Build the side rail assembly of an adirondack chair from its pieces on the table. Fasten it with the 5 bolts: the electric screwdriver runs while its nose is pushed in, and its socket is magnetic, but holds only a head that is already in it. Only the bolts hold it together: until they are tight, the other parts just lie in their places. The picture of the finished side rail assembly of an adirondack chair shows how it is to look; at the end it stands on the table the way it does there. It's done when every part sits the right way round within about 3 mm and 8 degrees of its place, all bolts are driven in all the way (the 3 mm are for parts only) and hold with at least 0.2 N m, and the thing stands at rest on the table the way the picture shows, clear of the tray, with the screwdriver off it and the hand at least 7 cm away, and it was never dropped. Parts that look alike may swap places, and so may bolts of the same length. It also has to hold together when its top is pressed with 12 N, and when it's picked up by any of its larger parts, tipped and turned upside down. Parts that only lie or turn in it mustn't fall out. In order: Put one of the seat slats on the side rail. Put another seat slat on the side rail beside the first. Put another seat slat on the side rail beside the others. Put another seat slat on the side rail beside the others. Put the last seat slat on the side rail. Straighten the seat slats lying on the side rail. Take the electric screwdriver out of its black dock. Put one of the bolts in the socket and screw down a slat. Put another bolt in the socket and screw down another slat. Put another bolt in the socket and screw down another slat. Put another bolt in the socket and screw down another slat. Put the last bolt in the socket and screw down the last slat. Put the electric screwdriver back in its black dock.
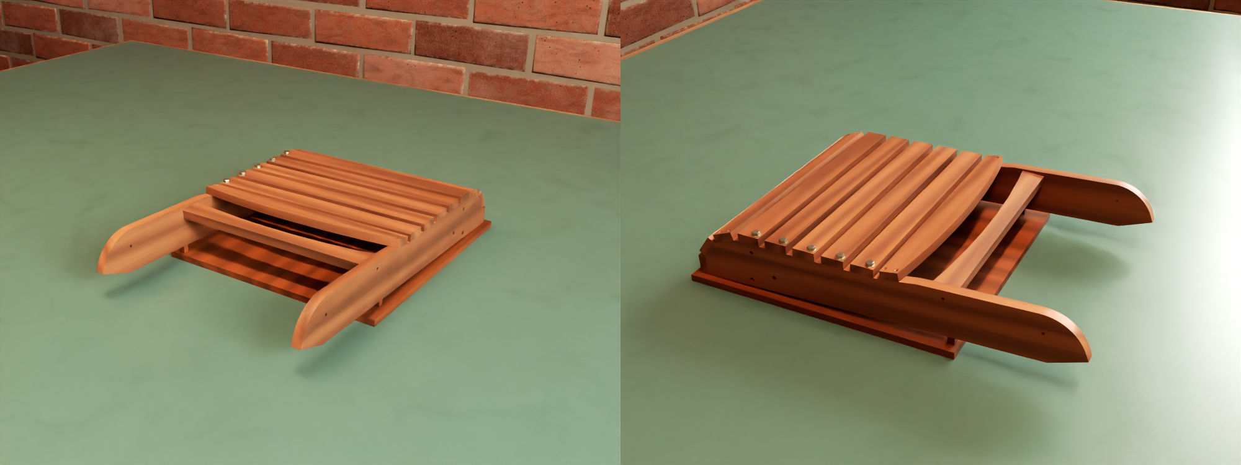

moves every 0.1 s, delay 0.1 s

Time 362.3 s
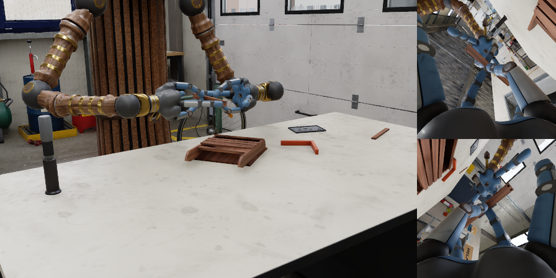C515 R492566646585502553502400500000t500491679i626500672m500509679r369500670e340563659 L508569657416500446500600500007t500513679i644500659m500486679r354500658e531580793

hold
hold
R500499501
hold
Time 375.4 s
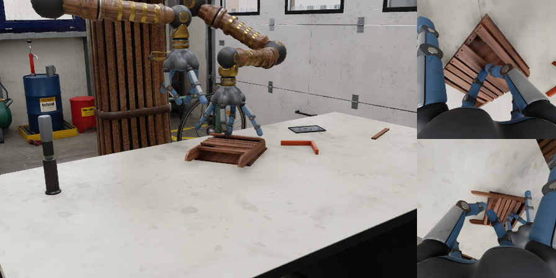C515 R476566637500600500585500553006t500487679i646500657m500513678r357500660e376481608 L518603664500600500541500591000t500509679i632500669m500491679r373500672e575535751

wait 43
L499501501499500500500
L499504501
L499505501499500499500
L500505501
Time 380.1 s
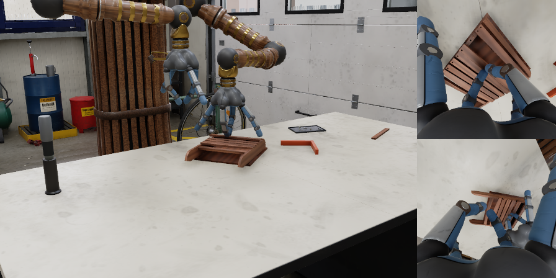C515 R476566637500600500585500553006t500487679i646500657m500513678r357500660e376481608 L518604664500600499541500591000t500509679i632500669m500491679r373500672e575535752

L500504501
L499503501
L499502501
L499502500i503500497
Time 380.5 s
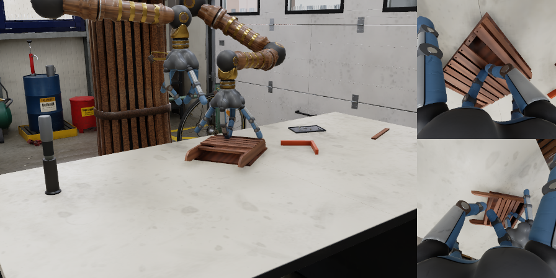C515 R476566637500600500585500553006t500487679i646500657m500513678r357500660e376481608 L518606664501600499541501591000t500509679i632500669m500491679r373500672e575536752

Lt500497498i505500496m500504497r498500498
L499500500t500501499m500500499r489500493
Lt500504500i514500489m500496501r484500489
L500499501t500504500i512500490r484500488
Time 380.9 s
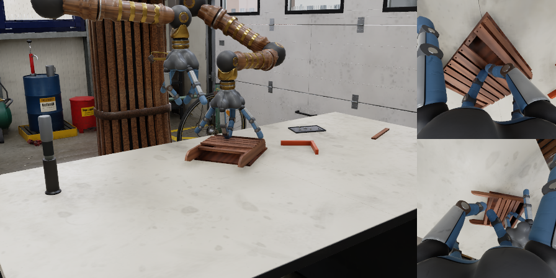C515 R476566637500600500585500553006t500487679i646500657m500513678r357500660e376481608 L518606664501600499541500591000t500510678i633500668m500491677r366500667e575536752

Li510500492m500496501
Li505500495m500497501
hold
Lm500497501
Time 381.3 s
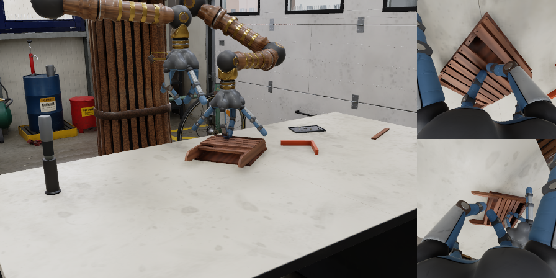C515 R476566637500600500585500553006t500487679i646500657m500513678r357500660e376481608 L518606664501600499541501591005t500513679i644500659m500488678r354500658e575536752

L499496500
L499492500
L500493501
Lm500501500
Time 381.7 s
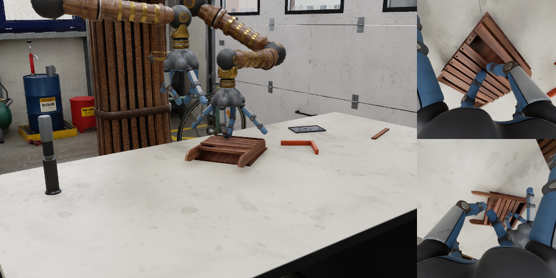C515 R476566637500600500585500553006t500487679i646500657m500513678r357500660e376481608 L518604664501600499541501591008t500513679i646500657m500486679r354500658e575536752

hold
hold
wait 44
L501495502
L505489504
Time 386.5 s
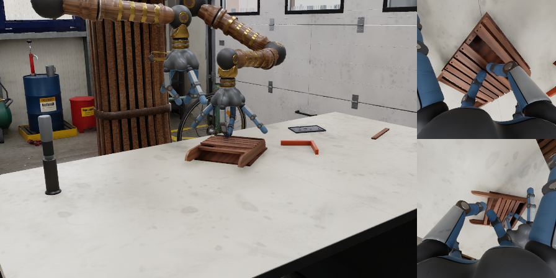C515 R476566637500600500585500553006t500487679i646500657m500513678r357500660e376481608 L518604664501600499541501591007t500513679i646500657m500487679r354500658e575536752

L515486510
L527487519e513489525
L536488526
L540490528
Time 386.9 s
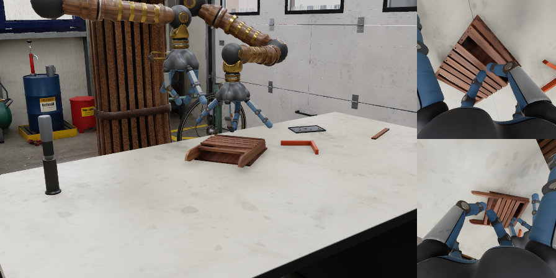C515 R476566637500600500585500553006t500487679i646500657m500513678r357500660e376481608 L525599668501600499541501591007t500513679i646500657m500487679r354500658e579532758

L540493527501500501500
L538495526e509489534
L539496526
L541497527
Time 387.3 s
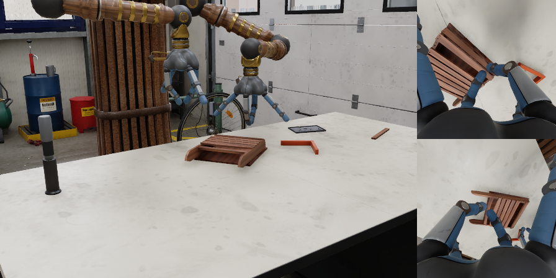C515 R476566637500600500585500553006t500487679i646500657m500513678r357500660e376481608 L543596680500600499541501591007t500513679i646500657m500487679r354500658e585528776

L540497528
L538496529e503487533
L531496525
L522497517
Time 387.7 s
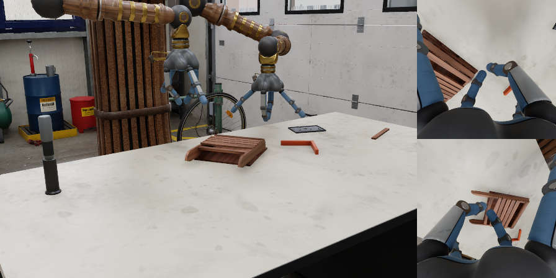C515 R476566637500600500585500553006t500487679i646500657m500513678r357500660e376481608 L562595692500600499541501591007t500513679i646500657m500487679r354500658e587523794

L513499509
L505499503
hold
hold
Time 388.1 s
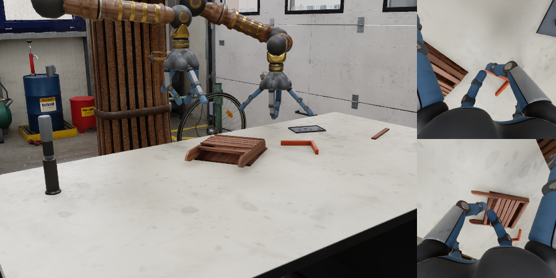C515 R476566637500600500585500553006t500487679i646500657m500513678r357500660e376481608 L569594696499600499541501591007t500513679i646500657m500487679r354500658e587522800

hold
hold
hold
B500504500
B500513500
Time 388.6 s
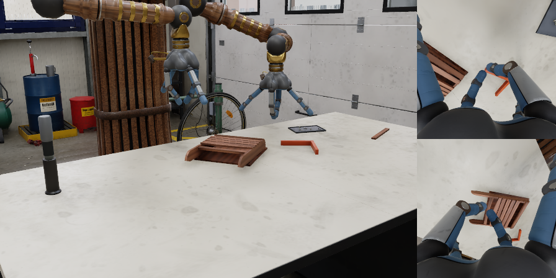C515 R476566637500600500585500553006t500487679i646500657m500513678r357500660e376481608 L569594696500600499541501591007t500513679i646500657m500487679r354500658e587521800

B499524499
B499535499
B499545499
B499552500
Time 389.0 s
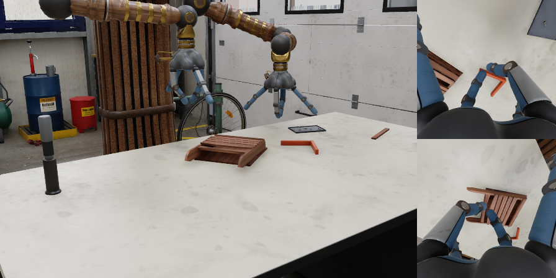C515 R483566642501600500585499553006t500487679i646500657m500513678r357500660e384481613 L576594701500600500541500591007t500513679i646500657m500487679r354500658e595521805

B498555499
B498555499
B499552499
B499547499
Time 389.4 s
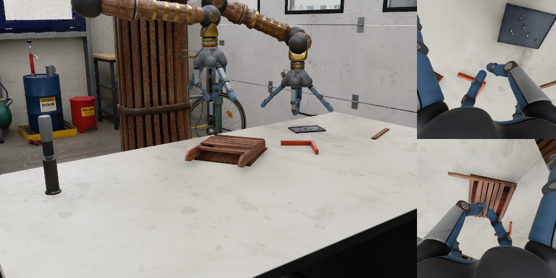C515 R504566656500600500585500552006t500487679i646500657m500513678r357500660e404481627 L597594714500600499542501591007t500513679i646500657m500487679r354500658e615521818

B499540499
B499530500
B500518500
B500507500
